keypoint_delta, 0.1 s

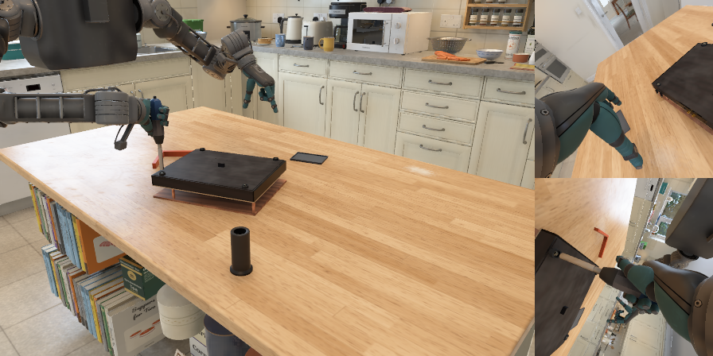R -246 311 1147, 82 33 46, -49 3 87, 0, tips 66 96 78, 21 32 76, 5 29 62, -11 30 63. L -25 332 1414, 0 100 0, -85 0 52, 72, tips 15 13 123, 15 -106 124, 6 -44 75, -10 -40 66. Base. Camera 521, 0 38 92, 100 1 0

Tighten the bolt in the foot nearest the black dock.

R500487500500500500500500500t499499502i500500495m500503496r500502495 L500500500504500497497500502t500500501i500500500m500500500r500500500 B500500500
